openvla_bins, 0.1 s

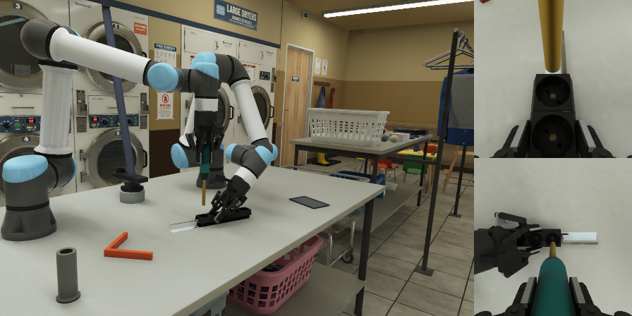R -106 -6 1165, -4 98 17, -84 6 -55, 32. L -73 196 1228, -62 74 -27, -55 -15 82, 45. Camera 1196, 4 -99 -17

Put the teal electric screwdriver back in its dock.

128 123 127 128 128 128 67 128 128 128 128 128 128 170
